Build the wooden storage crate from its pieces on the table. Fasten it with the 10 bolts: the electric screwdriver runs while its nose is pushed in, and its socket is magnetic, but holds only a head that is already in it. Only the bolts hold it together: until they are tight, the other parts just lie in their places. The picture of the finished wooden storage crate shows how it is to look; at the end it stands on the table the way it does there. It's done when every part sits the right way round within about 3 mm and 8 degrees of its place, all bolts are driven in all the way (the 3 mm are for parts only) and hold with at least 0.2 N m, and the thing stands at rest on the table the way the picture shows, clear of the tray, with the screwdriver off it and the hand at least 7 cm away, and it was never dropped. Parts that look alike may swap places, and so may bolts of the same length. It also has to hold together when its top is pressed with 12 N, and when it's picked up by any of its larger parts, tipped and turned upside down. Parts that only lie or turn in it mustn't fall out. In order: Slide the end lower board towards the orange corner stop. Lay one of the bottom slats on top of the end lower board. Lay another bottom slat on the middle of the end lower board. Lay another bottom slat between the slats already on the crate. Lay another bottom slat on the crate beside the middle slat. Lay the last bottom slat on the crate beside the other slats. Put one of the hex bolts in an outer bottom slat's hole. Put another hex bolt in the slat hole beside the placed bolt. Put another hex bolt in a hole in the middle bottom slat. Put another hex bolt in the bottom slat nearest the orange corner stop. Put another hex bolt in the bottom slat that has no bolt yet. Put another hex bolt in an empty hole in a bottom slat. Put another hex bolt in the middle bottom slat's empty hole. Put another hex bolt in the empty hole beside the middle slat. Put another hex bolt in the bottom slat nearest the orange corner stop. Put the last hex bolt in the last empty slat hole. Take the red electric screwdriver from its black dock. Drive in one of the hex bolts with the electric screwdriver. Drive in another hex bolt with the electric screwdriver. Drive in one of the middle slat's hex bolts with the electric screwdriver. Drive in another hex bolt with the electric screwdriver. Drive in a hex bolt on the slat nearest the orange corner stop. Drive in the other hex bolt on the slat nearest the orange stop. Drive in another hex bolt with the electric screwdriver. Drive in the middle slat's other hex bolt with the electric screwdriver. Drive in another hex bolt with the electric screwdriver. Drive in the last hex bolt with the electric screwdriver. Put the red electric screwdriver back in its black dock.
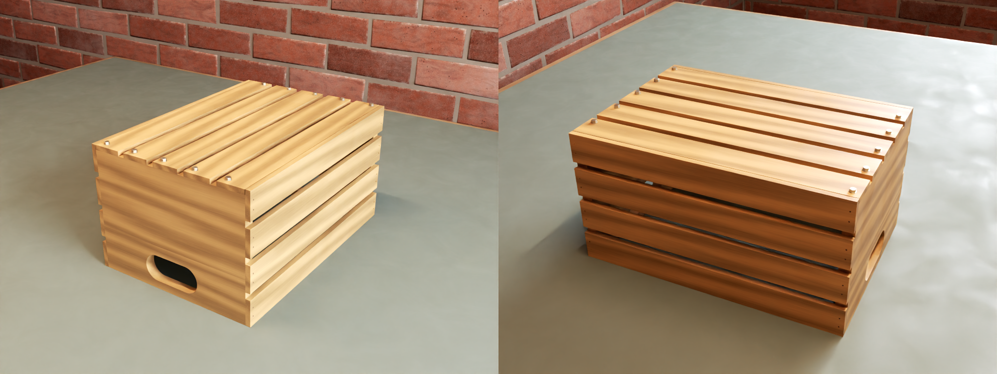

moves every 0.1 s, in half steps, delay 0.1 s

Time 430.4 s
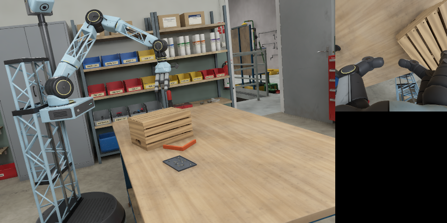C512 R491550684500600501477500403029t500473658i530624657m500525660r470624657e394427709

R501524396500506500500t500508500m500495500
R501524396498506499500t500506500m500495500e536512470
R501526396497506500500t500496499i500500501m500498499
R498530399t500497499i500496504m500495499r500495504
R498532399500504500500t500498499i500493506m500495499r500493506
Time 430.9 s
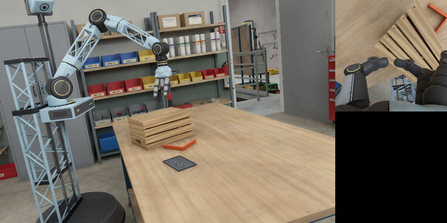C512 R492557656499600500472499404013t500480658i530625657m500516660r470624657e404430700

R497532398498506499500i500493506m500496499r500493506
R500532401498506499500t500502499i500494505m500497499r500493506
R501532402498504499500i500494505r500493505
R501534402497504500500i500495503m500499500r500496503e546530458
R501536402497506500500t500502500i500498501
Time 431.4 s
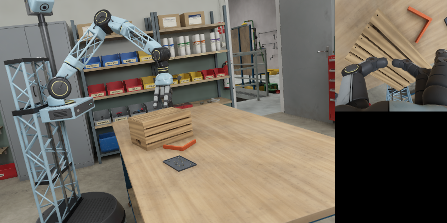C512 R492565632499600500468499405008t500480657i530616664m500511659r470615665e413434690

R501538402r500498501
R500538401500504500500i500498501
R500538401498506499500t500503501i500511491m500503502r500512490e541536445
R502540405498506499500
R502540405498504499500i500510492m500503501r500511491
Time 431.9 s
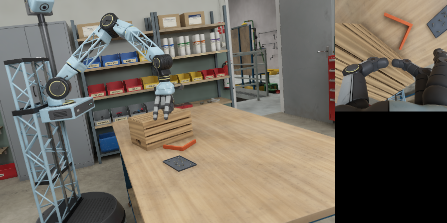C512 R492576603498600499463498407007t500482658i530617663m500512660r470617663e427445673

R500542403498504499500t500501500i500504497m500501500r500505496
R500542406498506499500
R499544408e533546439
R500546406498504499500
R500548406498506499500
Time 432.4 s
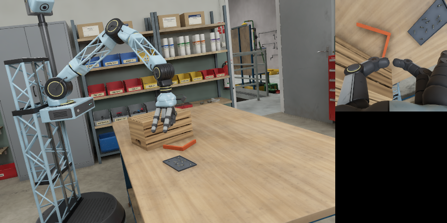C512 R492586581498600498460498408007t500484658i530625657m500514660r470625656e434454659

R500548406498506499500
R499548408498504499500
R501552412498504499500
R501554418498506499500
R499552429497506497500e512556448
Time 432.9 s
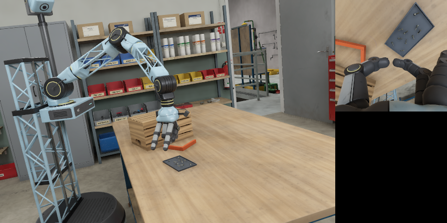C512 R493600556497600498456497410007t500484658i530625657m500514660r470625656e441469640

R501548443
R501542464498502499500
R501534480498504499500
R499518492
R498504499
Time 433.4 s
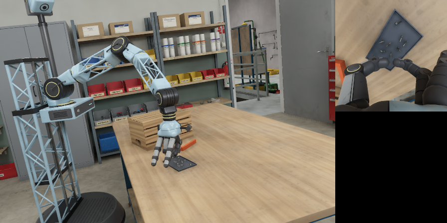C512 R493612542498600497453496412007t500484658i530625657m500514660r470625656e443482629

hold
hold
hold
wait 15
R500500500
R502508501500496500500
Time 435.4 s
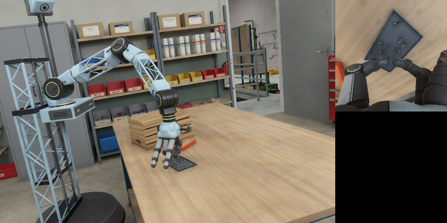C512 R493613542498600497452496412007t500484658i530625657m500514660r470625656e443482629

R502516501500494500500
R502520501500494500500
R500516500
R500510500500498500500
hold
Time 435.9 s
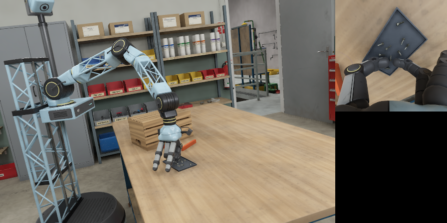C512 R493617542498600497456496410007t500484658i530625657m500514660r470625656e444484628

hold
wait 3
R500502500
hold
R499502502
hold
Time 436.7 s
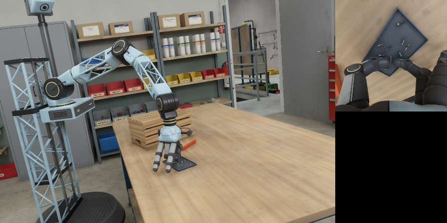C512 R493617542498600497456496410007t500484658i530625657m500514660r470625656e444484628

R500502500
hold
R500502500
R500502500
hold
R500502500
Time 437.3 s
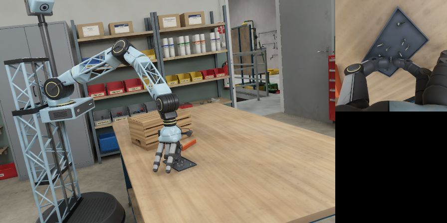C512 R493618542498600497456496410007t500484658i530625657m500514660r470625656e444485627

R500500500
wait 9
R499498502t500500501
hold
hold
hold
hold
Rt500500499
hold
hold
hold
hold
Rt500501500m500498500
Rt500505500m500495500
Rm500495500
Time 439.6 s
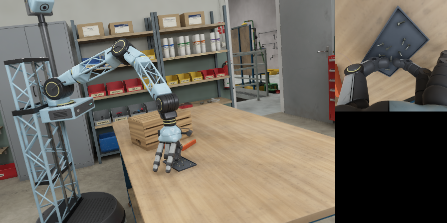C512 R493618543498600497456496410004t500485658i530625657m500512660r470625656e444485628

Rm500495500
Rt500501500m500499500
Rt500500499i500499501m500498498r500497503
Ri500497503r500495505
Rt500501499i500496503m500497499
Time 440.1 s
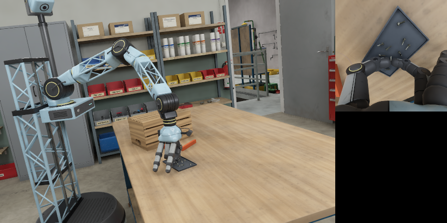C512 R493618543498600497456496410000t500487658i530624658m500510660r470623658e444485628

Ri500496503
Ri500497502
Ri500495504m500498499r500498501
hold
Ri500496503r500498502
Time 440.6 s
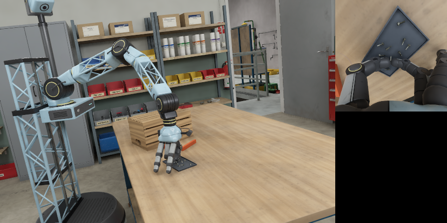C512 R493617542498600497456496410000t500487658i530617663m500509660r470618662e444485628

Rr500496503
Rm500499500r500498502
Rt500501500i500502499m500499500r500500499
Rt500499500m500501500
hold
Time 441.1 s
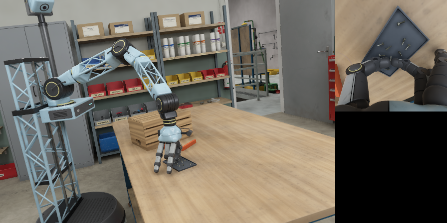C512 R493617543498600497456496410000t500487658i530617664m500509660r470617663e444485628

Rt500498500m500502500
Rt500498500m500502500
Rt500497500i500501499m500504500r500502499
Rt500499500i500504496r500504498
Ri500506495r500505497
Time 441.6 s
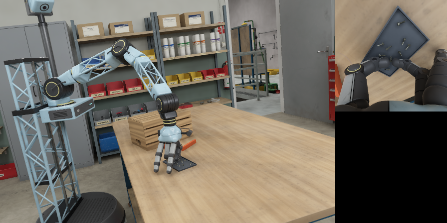C512 R493618543498600497456496410006t500484658i530618663m500513660r470620661e444485628

Ri500506495r500504497
Ri500504496
Ri500502498
Rr500501499
hold
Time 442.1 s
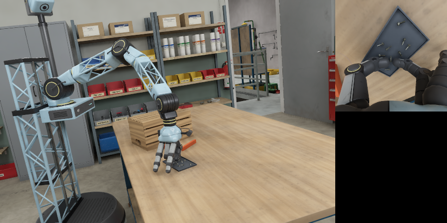C512 R493618543498600497456496410007t500484658i530625657m500514660r470623659e444485628

hold
Rr500502498
R500496500r500502498
R500490500
R500486500
R500486500r500503497
hold
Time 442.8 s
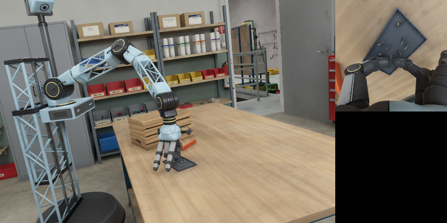C512 R493615542498600497456496410007t500484658i530625657m500514660r470623659e444483628

hold
hold
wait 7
R500504500
R500508500
R500510500
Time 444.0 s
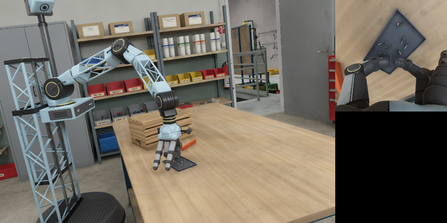C512 R493616542498600497456496410007t500484658i530625657m500514660r470623659e444484628

R500508500
R500506500
R500504500
hold
hold
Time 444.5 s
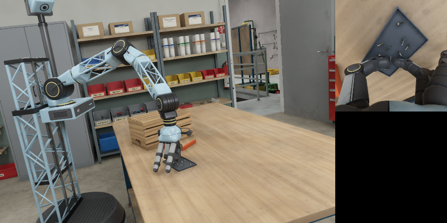C512 R493617542498600497456496410007t500484658i530625657m500514660r470623659e444485627

hold
hold
hold
hold
hold
hold
R499502502
R500502503
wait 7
Rt500503500m500497500r500502498
Rt500505500m500495500
Rm500495500
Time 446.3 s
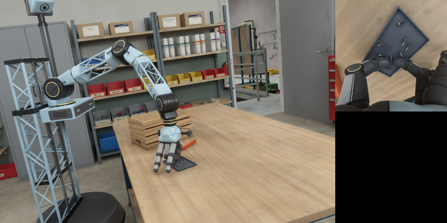C512 R493618543498600497456496410003t500486658i530625657m500512660r470622660e444485628

Rt500504500m500495500
Rt500500499m500498499
Ri500496504m500498498r500501499
Ri500493506r500499500
Rr500499501
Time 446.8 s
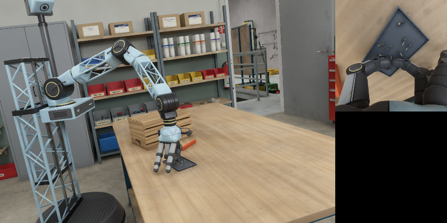C512 R493618543498600497456496410000t500487658i530622660m500510660r470620661e444484628

Ri500497502
Ri500497502r500501499
Ri500497502m500499500
Rt500501500
Rr500498501
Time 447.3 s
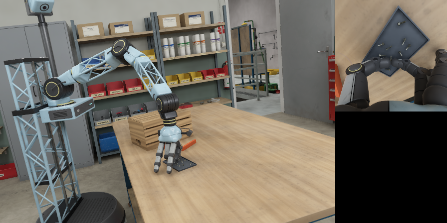C512 R493618543498600497456496410000t500487657i530616664m500510660r470619662e444484628

Rr500497502
Ri500499501r500497502
Rr500498502
R499490502504502498500
R492472506511506496500
R482454516518512497500r500500499
R469442531525516498500r500501499
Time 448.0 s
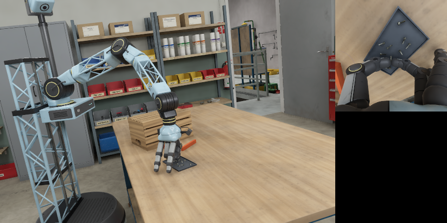C512 R492614544500600502453502412000t500487658i530615665m500510660r470615665e441480625

R460434545531520497500r500501499
R452432557537522497500r500499500
R449436564538522498500
R443440567538520501500r500499501e465446486
R442444569538520501500
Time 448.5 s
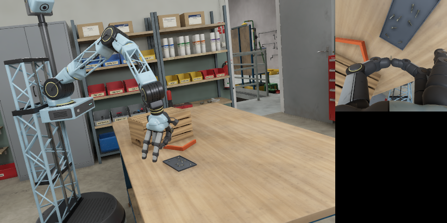C512 R482599557505596527440524424000t500487658i530614665m500510660r470614665e433465621

R442448572539520504500
R441450573540520505500
R440452575539518507500
R440454578539516507500
R440456580540516508500
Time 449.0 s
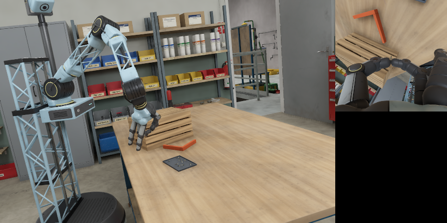C512 R465584579511581557426545450000t500487658i530614665m500510660r470614665e422450618

R440460580539516509500e478478492
R440464580541514511500
R441466583541512511500
R441470583542512512500
R441472586541512513500
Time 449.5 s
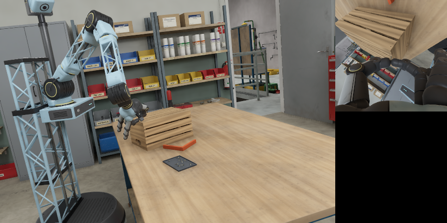C512 R449573601515558580416551479000t500487658i530614665m500510660r470614665e416444616

R444478589541510513500
R447486591542508515500e507516488
R448496593542506515500
R457508589540506515500
R466518581535504514500
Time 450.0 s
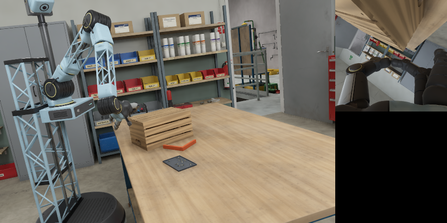C512 R436568623517531593410544502000t500487658i530614665m500510660r470614665e416446614

R480528564528502510500
R491532548520500507500t500502499
R495524527512500505500e512532479
R498512512
Rt500501499
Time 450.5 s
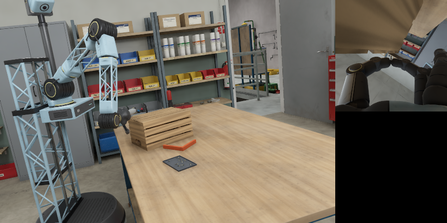C512 R432574638518511598407534513000t500487658i530614665m500510660r470614665e422457608

hold
hold
hold
hold
hold
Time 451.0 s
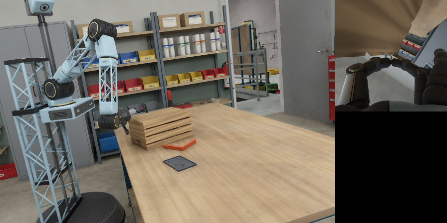C512 R431574639518511598407534513000t500487658i530614665m500510660r470614665e422457609

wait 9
R500500500500502503500
R500500500502506507500
R499500502504510511500
R497500500506514515500
R500500500507518519500
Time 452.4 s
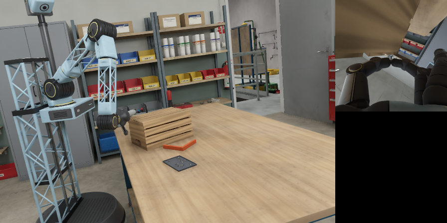C512 R432574639524511597406526520000t500487658i530614665m500510660r470614665e422457608

R500500500508520522500
R500500500506520521500
R502500501506516518500
R503500500504512514500
R504500501502508510500
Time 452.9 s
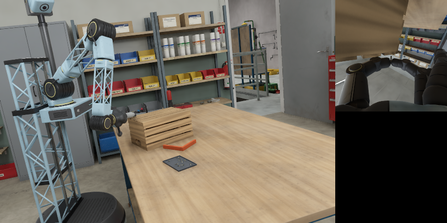C512 R432574639537511592407508536000t500487658i530614665m500510660r470614665e421457607

R504500501500506506500
hold
hold
hold
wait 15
R500504500
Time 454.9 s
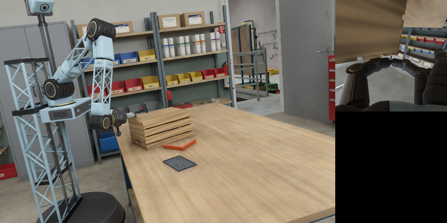C512 R433575639539511591408505538000t500487658i530614665m500510660r470614665e421457607

R499506502
R499506502
R500504500
hold
hold
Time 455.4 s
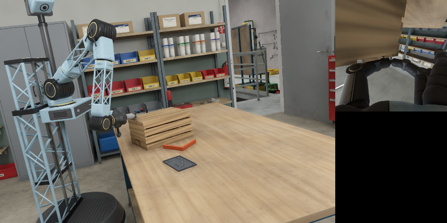C512 R433576639539511591408505538000t500487658i530614665m500510660r470614665e422458607

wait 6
R500502500
R498506499
hold
hold
Rm500498499
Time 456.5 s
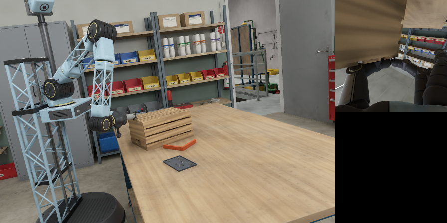C512 R433577639539511591408505538000t500487658i530614665m500510660r470614665e422459606

hold
hold
hold
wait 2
Rt500501500
Rm500499500
